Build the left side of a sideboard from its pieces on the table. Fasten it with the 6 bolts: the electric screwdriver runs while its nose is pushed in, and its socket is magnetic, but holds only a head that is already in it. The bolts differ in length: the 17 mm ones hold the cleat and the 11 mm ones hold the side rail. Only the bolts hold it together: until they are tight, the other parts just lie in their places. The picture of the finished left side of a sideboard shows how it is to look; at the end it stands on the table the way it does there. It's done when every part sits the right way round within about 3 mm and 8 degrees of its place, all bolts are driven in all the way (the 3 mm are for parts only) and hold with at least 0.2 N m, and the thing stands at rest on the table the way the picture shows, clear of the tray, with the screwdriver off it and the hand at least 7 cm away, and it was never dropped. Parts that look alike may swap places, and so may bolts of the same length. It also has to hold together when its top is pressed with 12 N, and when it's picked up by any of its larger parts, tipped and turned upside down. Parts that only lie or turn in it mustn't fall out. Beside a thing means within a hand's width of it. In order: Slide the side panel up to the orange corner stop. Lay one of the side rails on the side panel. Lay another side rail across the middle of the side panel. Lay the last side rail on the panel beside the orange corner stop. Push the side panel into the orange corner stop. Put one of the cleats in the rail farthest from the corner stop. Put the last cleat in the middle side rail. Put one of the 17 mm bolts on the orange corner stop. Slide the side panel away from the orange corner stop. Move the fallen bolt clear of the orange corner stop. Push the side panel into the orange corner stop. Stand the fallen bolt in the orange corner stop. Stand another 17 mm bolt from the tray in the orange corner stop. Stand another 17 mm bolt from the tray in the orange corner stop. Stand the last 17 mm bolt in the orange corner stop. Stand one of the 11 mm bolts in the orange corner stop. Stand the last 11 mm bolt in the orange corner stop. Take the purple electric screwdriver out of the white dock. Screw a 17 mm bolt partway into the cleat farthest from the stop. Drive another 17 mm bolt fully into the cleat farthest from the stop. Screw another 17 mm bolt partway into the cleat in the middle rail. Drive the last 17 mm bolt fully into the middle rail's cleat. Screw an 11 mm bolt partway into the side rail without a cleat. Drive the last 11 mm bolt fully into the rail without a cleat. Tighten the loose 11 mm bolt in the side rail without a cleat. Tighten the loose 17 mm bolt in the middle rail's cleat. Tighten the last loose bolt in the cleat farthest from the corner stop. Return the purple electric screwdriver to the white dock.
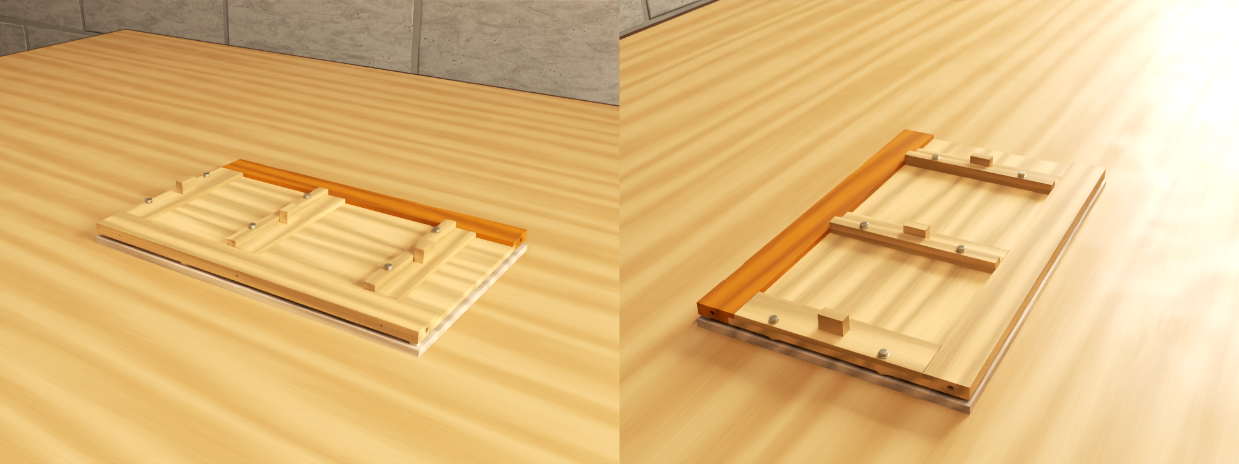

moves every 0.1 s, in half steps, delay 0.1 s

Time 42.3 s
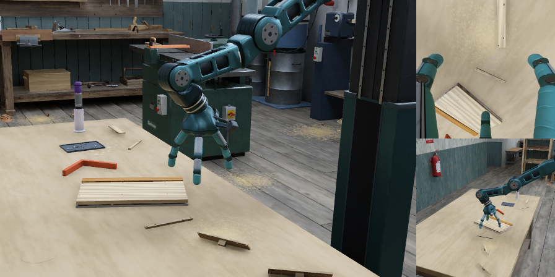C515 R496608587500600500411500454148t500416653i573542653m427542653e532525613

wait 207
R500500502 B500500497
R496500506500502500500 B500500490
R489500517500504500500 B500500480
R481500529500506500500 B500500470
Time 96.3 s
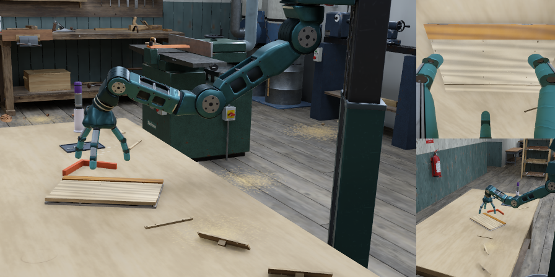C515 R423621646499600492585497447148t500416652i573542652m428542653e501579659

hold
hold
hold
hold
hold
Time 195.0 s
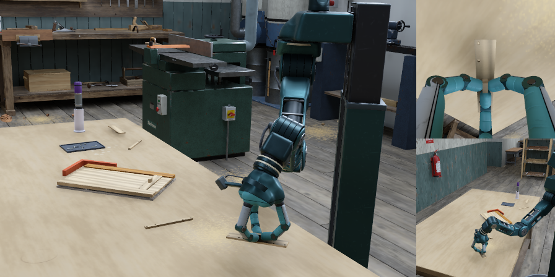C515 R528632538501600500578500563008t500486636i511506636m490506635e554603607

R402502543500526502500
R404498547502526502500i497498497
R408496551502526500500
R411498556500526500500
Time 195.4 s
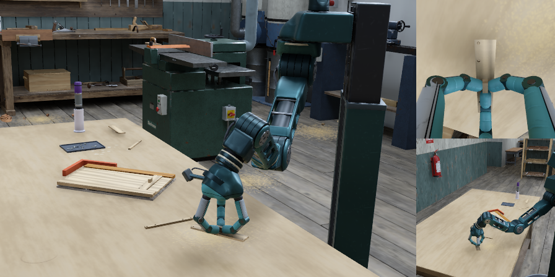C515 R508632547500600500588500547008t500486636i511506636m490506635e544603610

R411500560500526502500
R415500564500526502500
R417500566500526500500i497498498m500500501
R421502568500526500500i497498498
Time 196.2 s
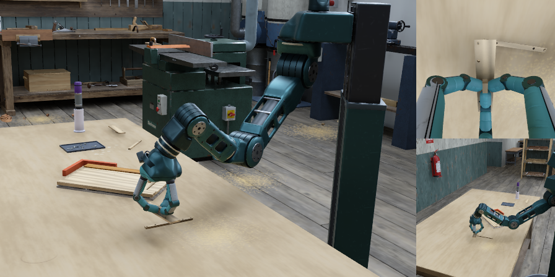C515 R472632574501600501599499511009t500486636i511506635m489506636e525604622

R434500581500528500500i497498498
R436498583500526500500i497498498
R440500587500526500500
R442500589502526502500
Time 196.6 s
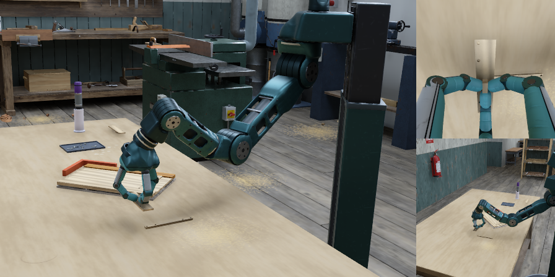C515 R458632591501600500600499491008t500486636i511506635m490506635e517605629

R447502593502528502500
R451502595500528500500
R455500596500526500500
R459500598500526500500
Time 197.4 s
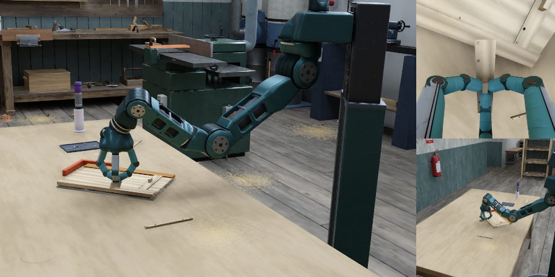C515 R438632631500600500588500453008t500486636i511506635m490506635e506606648

R481502603500526500500
R483506603500526500500
R487514595502524500500
R490522579502522500500
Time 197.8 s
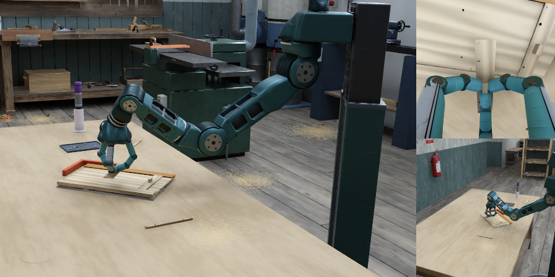C515 R434633652500600500578500437008t500486636i511506635m490506635e503607658

R495528558500516502500
R496526538500510502500t500503498
R499518522500506500500i498498498
Ri498498498
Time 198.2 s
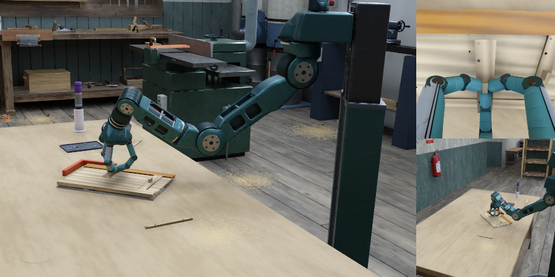C515 R432638665499600500569500428008t500486636i511506635m490506635e503609665

R500502502i497498498
hold
hold
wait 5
Ri497497498
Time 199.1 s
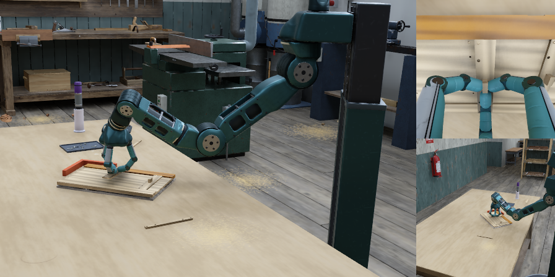C515 R432639667500600500568500427008t500487636i511506635m490506635e503609665

Ri497497498
Ri497497498
Ri498498497
Ri498497497
hold
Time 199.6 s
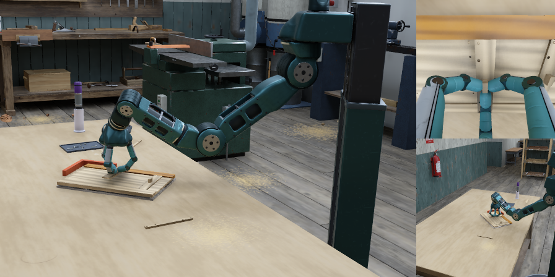C515 R432639667500600500568500427008t500487636i511506635m490506635e503609665

Ri497497498
Ri497497498
Ri497497498
Ri497497498
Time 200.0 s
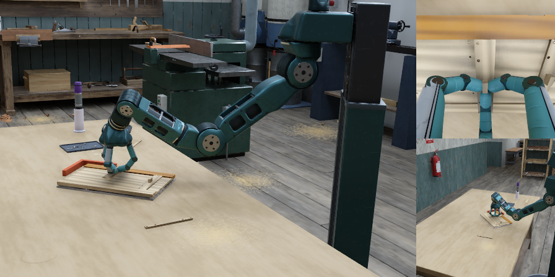C515 R432639667500600500568500427008t500487636i511506635m490506635e503609665

Ri497497498
Ri497497498
Ri497497498
Ri497497498
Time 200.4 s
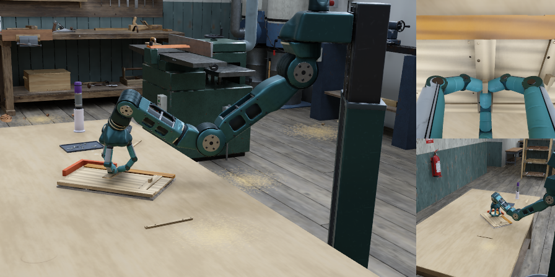C515 R432639667500600500568500427008t500487636i511506635m490506635e503609665

Ri497497498
Ri497497498
Ri497497498
Ri498497498
Ri498497498
Ri497497497
Ri497497497
Ri498497498
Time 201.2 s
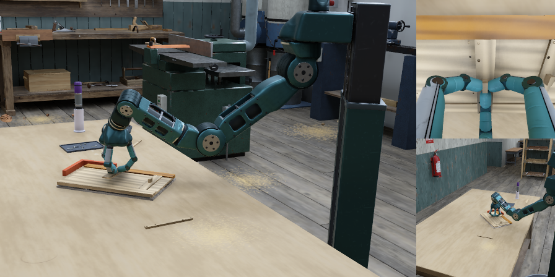C515 R432639667500600500568500427008t500487636i511506635m490506635e503609665

Ri498497498m500500501
Ri498497498
Ri497497497
Ri497497498
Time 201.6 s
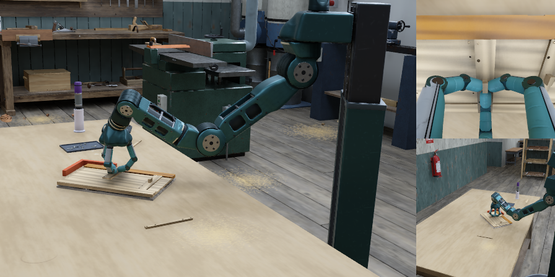C515 R432639667500600500568500427009t500487636i511506635m489506636e503609665

Ri497497498m501500499
Rt500502499i498498498
R494500500500500498500i497497498
R484502501498500496500i497497498
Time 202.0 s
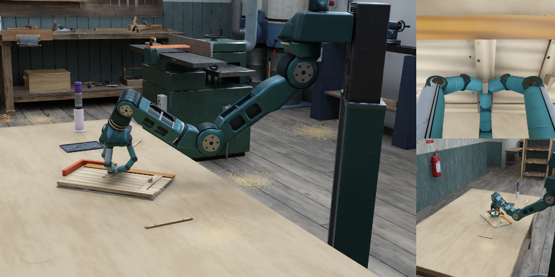C515 R432639667500600500568500427008t500487636i511506635m490506636e503609665

R480504501496498494500i498497498
R482510501496498494500i498497498
R488514501498500496500i498497498
R494514500i498497498
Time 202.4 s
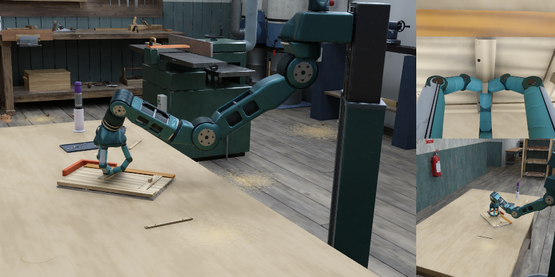C515 R428640667504600498569496428008t500486636i511506636m490506636e500605666

R498512500i498497498
R500508502i498497498
R502504504i498497498
R502502506i498497498
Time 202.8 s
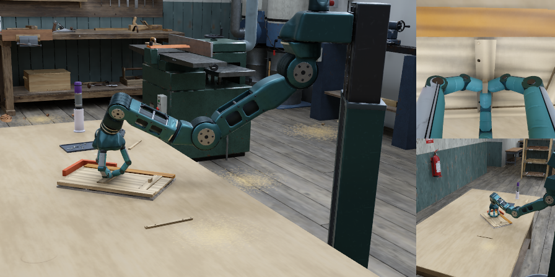C515 R428643667504600498569495428008t500486636i511506636m490506636e499605666

R502502506i498497498
R500504502i498497498
R500504502504500500500i498497498
R500506502506500498500i498497498
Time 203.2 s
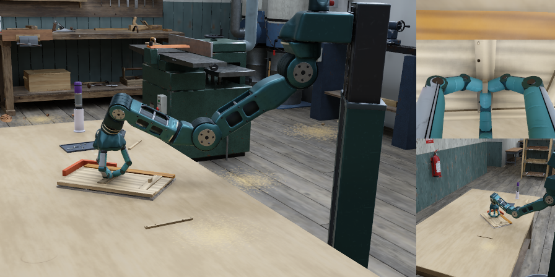C515 R428643668504600498569496428008t500487636i511506636m490506636e500606667

R500504500506500498500i498497498
R502502500506500498500i498497498
Ri498497498
R504502498i498497498
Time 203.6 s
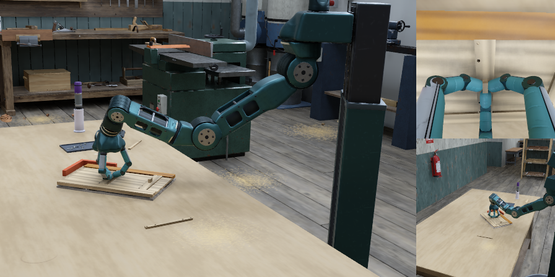C515 R428644668505600502569498427008t500487636i511506636m490506636e499605665

Ri498497498
R502502500i498497498
R498502500i498498498
R496502500i498497498
R494502502i498499499m502499499
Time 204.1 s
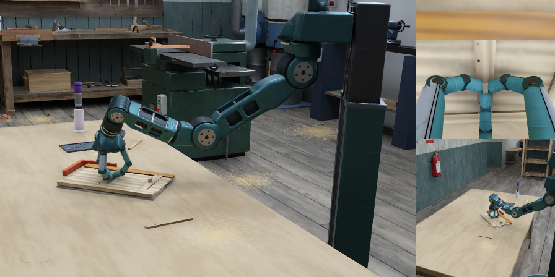C515 R428644668506600502569498427008t500487636i510506635m490506636e499605665

Rt500502499
hold
R500502500
R502502500
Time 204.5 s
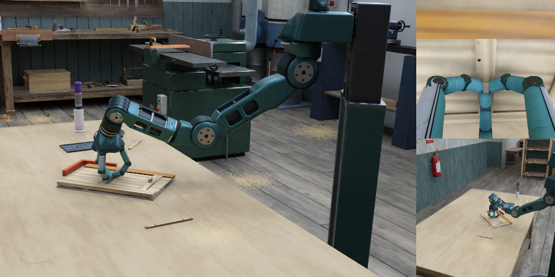C515 R428644667506600502569498427007t500488635i511506636m491505635e499604665

R504502500
Rt500502500
hold
hold
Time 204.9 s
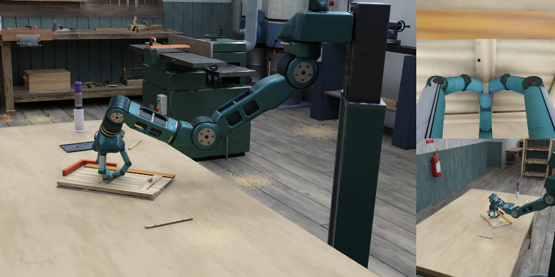C515 R428644667505600502569498427006t500488636i511506635m491505635e499605665

R502502500t500502499i497498499
hold
Rm501499499
Rt500501499i499499499
Rt500501500i500500499m499500500
Rt500499500i501501500
Rt500498500i502501500m498501500
Rt500497500i503501500m497502500
R500500500t500496500i503502500m496502500
Rt500493501i505503500m494504501
Rt500492502i504503501m494503502
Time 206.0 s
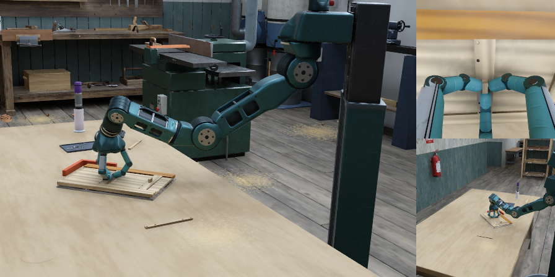C515 R428644667506600502569498427012t500485635i513507635m489507634e499605665

Rt500493502
Rm496502502
Rt500495501i502501500m496502501
Rt500497501i502501500m496502501
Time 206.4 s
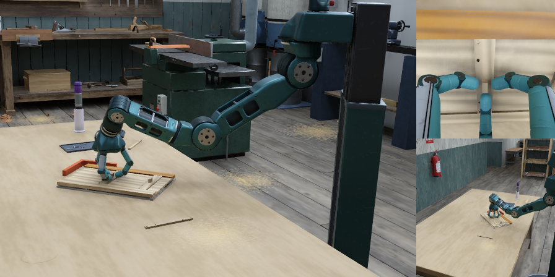C515 R428644667506600502569498427023t500478636i517510636m484509636e499605665

R500496500t500500501
R500488500
R498470500t500502500m500500501
R498448500
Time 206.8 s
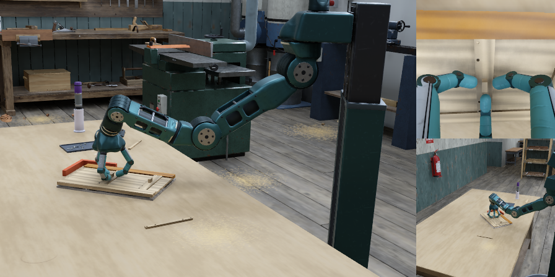C515 R428643667506600502569498427028t500477637i518511636m480511636e499605665

R500440500t500502499m501499500
R500448500
R502466500
R500484500
